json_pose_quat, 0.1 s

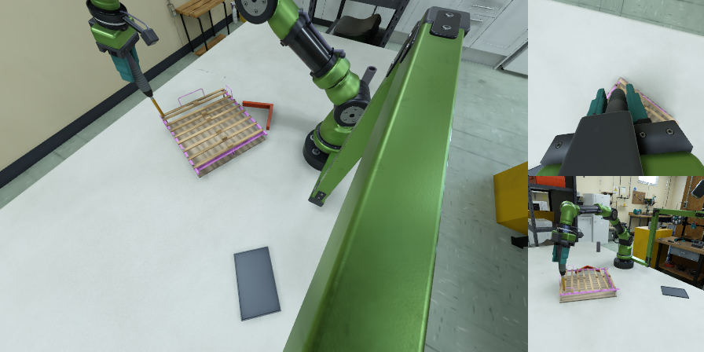R 589 192 226, 29 12 -95, 39 -92 1, 35. Camera 12 444 528, 23 -41 -88, -87 -49 0
{"arm": {"position": [0.589, 0.192, 0.226], "rotation": [0.028, -0.967, -0.199, -0.158], "gripper": 0.035}}

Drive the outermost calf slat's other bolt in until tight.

{"arm": {"position": [0.589, 0.192, 0.229], "rotation": [0.029, -0.967, -0.199, -0.158], "gripper": 0.000}}
